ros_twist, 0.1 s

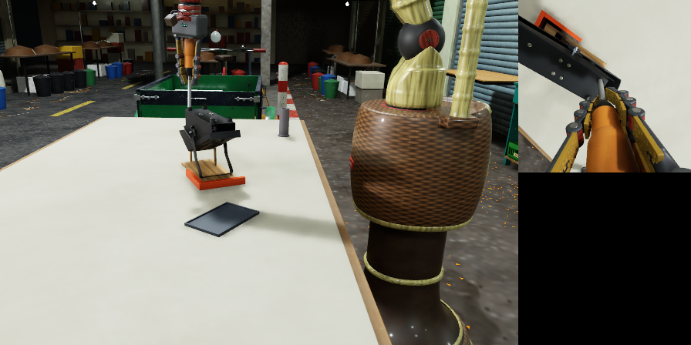R 701 17 267, 5 -9 -99, 91 -42 8, 25. Base. Camera 454 1289 400, 3 -95 -31, -100 -3 1

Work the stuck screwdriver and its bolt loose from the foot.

twist: {linear: {x: 0.000, y: 0.000, z: 0.000}, angular: {x: 0.00, y: 0.00, z: 0.00}}
gripper: {position: 0.006}
cmd_vel: {linear: {x: 0.000, y: 0.000}, angular: {z: 0.00}}
